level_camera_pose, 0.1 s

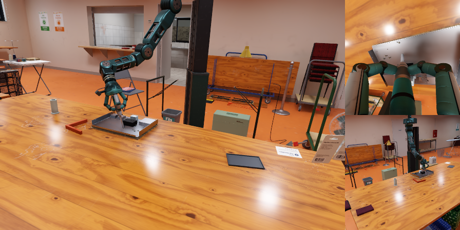R -273 380 1099, 25 96 -9, -35 18 92, 24, tips 0 -21 135, 18 10 134, -17 10 134. Base. Camera 494, 2 34 94, 100 -5 0
R432595525525596491465518592024t500500500i500500500m500500500 B500500500

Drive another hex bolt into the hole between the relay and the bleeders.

R432595525525596491465518592009t500511493i487489489m515490487
